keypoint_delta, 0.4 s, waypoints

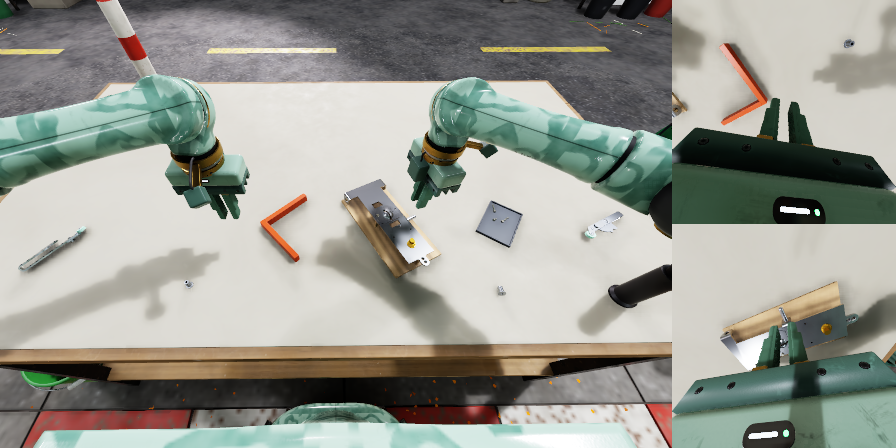R 178 433 373, -4 100 0, 31 1 -95, 12. L -205 403 316, 0 100 -1, -100 0 -1, 14. Base. Camera 525, 0 81 58, 100 0 0

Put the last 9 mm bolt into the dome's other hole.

R580504506500501498507501501 L500500500
